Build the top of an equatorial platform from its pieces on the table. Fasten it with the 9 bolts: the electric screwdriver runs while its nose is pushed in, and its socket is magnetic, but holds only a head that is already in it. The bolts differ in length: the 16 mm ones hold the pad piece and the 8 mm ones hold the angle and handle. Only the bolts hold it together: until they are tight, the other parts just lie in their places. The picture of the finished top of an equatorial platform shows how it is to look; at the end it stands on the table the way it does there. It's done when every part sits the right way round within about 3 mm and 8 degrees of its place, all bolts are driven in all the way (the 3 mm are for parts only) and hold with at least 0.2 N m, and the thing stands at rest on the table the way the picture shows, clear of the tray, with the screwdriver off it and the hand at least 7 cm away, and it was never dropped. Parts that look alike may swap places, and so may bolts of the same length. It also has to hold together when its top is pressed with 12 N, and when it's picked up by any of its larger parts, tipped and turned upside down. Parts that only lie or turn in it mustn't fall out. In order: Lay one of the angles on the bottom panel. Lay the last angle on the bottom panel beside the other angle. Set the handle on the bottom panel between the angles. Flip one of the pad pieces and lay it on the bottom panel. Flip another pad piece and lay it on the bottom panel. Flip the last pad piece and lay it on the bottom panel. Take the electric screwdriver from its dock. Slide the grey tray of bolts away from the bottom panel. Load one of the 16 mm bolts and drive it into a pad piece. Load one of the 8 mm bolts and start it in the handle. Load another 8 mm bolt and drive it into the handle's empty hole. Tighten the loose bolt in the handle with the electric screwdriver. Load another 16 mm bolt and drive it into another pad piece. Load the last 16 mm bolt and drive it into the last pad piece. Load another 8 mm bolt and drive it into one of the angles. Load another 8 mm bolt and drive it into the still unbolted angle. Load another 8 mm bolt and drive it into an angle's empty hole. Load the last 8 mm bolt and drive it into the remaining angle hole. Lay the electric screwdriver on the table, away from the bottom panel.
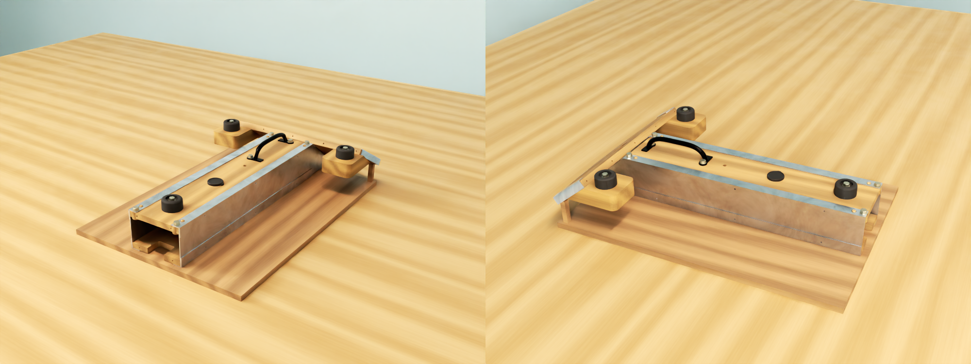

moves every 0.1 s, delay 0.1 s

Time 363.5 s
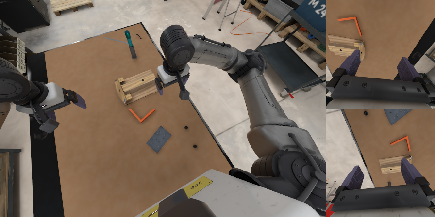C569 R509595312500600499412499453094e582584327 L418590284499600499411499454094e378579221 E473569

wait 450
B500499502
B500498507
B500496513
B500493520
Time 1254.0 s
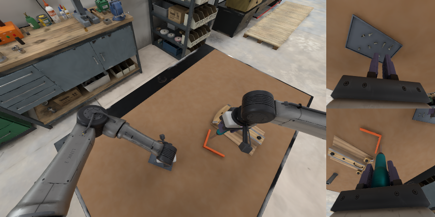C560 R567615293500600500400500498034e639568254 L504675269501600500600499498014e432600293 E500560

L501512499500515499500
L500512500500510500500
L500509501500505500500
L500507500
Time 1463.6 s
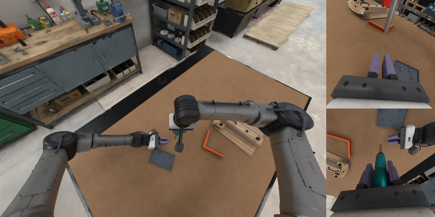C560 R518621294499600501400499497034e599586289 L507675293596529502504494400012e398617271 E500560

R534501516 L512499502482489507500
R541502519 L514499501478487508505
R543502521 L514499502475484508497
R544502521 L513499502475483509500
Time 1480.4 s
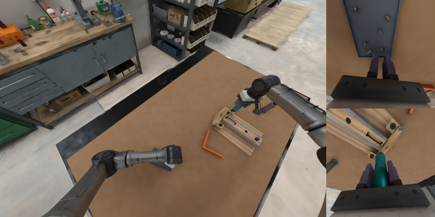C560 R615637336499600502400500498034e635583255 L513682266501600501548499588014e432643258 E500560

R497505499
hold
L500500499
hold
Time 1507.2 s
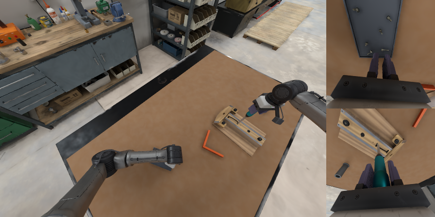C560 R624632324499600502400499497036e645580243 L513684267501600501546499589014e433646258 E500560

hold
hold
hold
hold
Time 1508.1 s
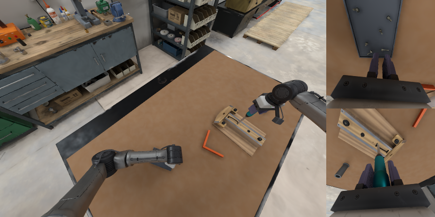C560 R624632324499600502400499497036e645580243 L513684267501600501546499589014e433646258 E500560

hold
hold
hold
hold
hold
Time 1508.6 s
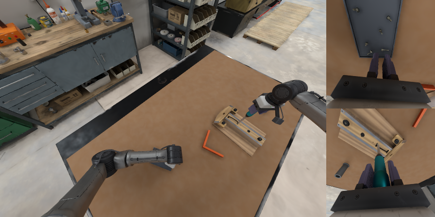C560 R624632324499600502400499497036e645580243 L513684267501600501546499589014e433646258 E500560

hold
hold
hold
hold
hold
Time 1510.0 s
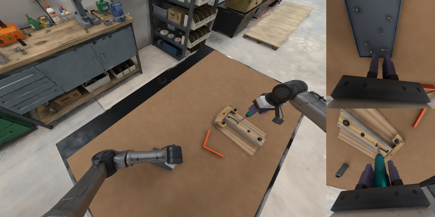C560 R624632324499600502400499497036e645580243 L513684267501600501546499589014e433646258 E500560

hold
hold
hold
hold
hold
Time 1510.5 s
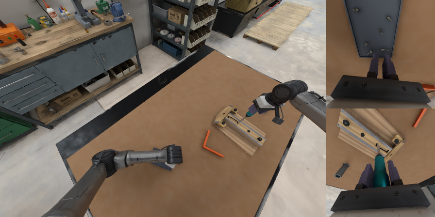C560 R624632324499600502400499497036e645580243 L513684267501600501546499589014e433646258 E500560

hold
hold
hold
hold
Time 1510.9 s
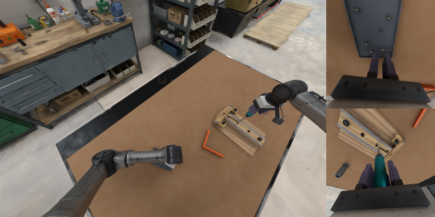C560 R624632324499600502400499497036e645580243 L513684267501600501546499589014e433646258 E500560

hold
hold
hold
hold
hold
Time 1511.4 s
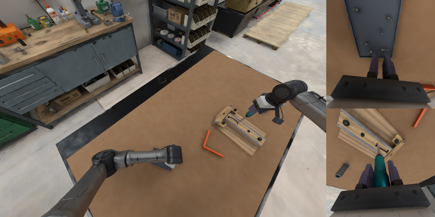C560 R624632324499600502400499497036e645580243 L513684267501600501546499589014e433646258 E500560

hold
hold
hold
hold
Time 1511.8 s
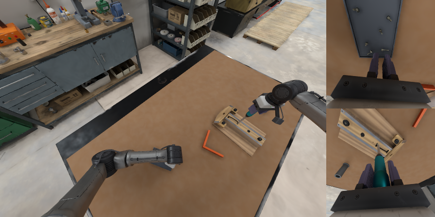C560 R624632324499600502400499497036e645580243 L513684267501600501546499589014e433646258 E500560

hold
hold
hold
hold
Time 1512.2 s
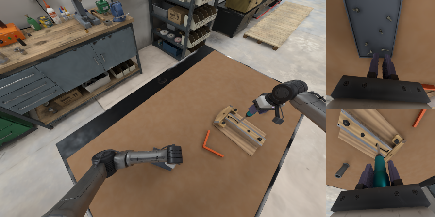C560 R624632324499600502400499497036e645580243 L513684267501600501546499589014e433646258 E500560

hold
hold
hold
hold
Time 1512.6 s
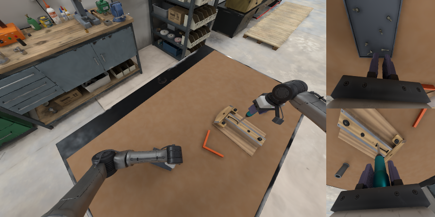C560 R624632324499600502400499497036e645580243 L513684267501600501546499589014e433646258 E500560

hold
hold
hold
hold
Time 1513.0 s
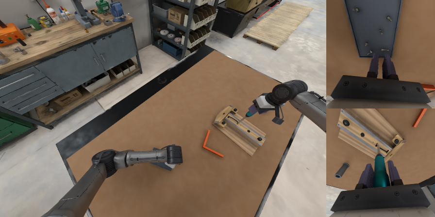C560 R624632324499600502400499497036e645580243 L513684267501600501546499589014e433646258 E500560

hold
hold
hold
hold
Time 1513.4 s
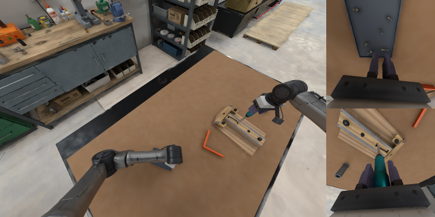C560 R624632324499600502400499497036e645580243 L513684267501600501546499589014e433646258 E500560

hold
hold
hold
hold
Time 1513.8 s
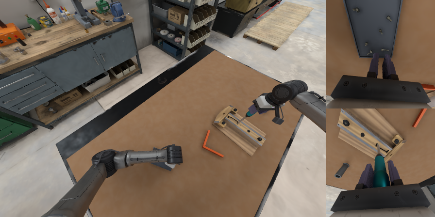C560 R624632324499600502400499497036e645580243 L513684267501600501546499589014e433646258 E500560

hold
hold
hold
hold
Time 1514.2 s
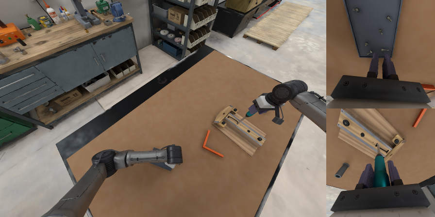C560 R624632324499600502400499497036e645580243 L513684267501600501546499589014e433646258 E500560

hold
hold
hold
hold
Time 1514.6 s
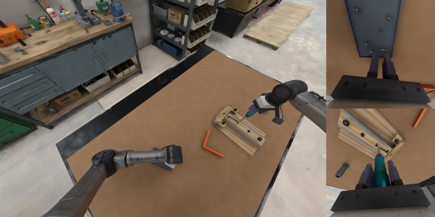C560 R624632324499600502400499497036e645580243 L513684267501600501546499589014e433646258 E500560

hold
hold
hold
hold
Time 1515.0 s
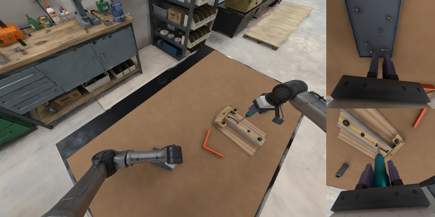C560 R624632324499600502400499497036e645580243 L513684267501600501546499589014e433646258 E500560

hold
hold
hold
hold
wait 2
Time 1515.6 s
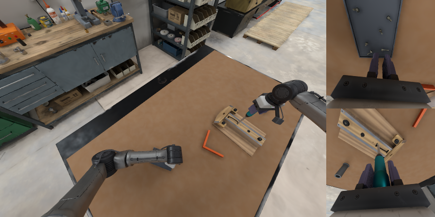C560 R624632324499600502400499497036e645580243 L513684267501600501546499589014e433646258 E500560

hold
hold
hold
hold
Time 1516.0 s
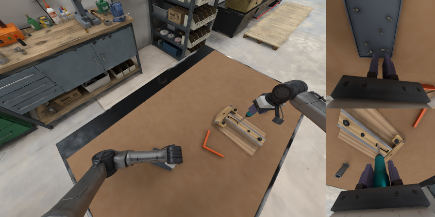C560 R624632324499600502400499497036e645580243 L513684267501600501546499589014e433646258 E500560

hold
hold
hold
hold
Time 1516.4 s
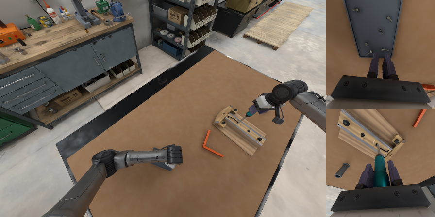C560 R624632324499600502400499497036e645580243 L513684267501600501546499589014e433646258 E500560

hold
hold
hold
hold
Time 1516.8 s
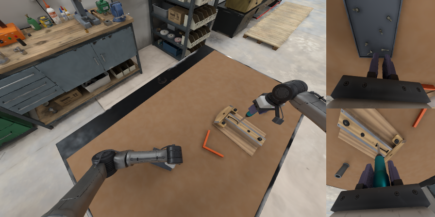C560 R624632324499600502400499497036e645580243 L513684267501600501546499589014e433646258 E500560

hold
hold
hold
hold
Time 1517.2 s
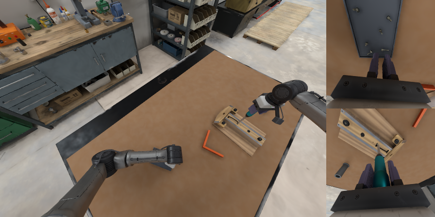C560 R624632324499600502400499497036e645580243 L513684267501600501546499589014e433646258 E500560

hold
hold
hold
hold
hold
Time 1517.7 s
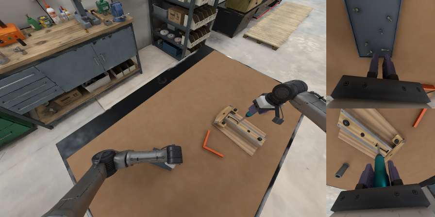C560 R624632324499600502400499497036e645580243 L513684267501600501546499589014e433646258 E500560

hold
hold
hold
hold
hold
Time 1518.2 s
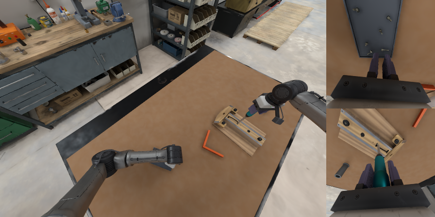C560 R624632324499600502400499497036e645580243 L513684267501600501546499589014e433646258 E500560

hold
hold
hold
hold
hold
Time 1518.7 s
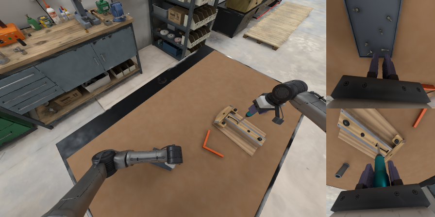C560 R624632324499600502400499497036e645580243 L513684267501600501546499589014e433646258 E500560

hold
hold
hold
hold
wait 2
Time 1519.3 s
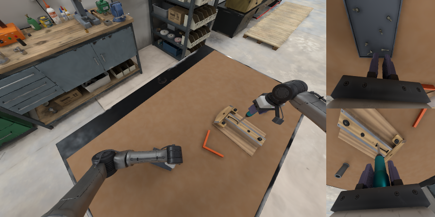C560 R624632324499600502400499497036e645580243 L513684267501600501546499589014e433646258 E500560

hold
hold
hold
hold
hold
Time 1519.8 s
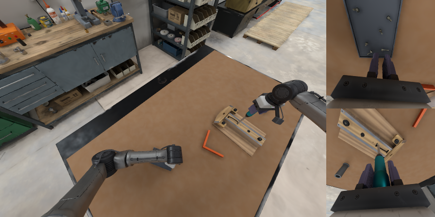C560 R624632324499600502400499497036e645580243 L513684267501600501546499589014e433646258 E500560

hold
hold
hold
hold
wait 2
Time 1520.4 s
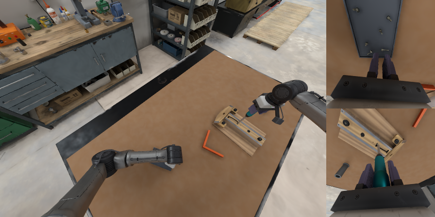C560 R624632324499600502400499497036e645580243 L513684267501600501546499589014e433646258 E500560

hold
hold
hold
hold
hold
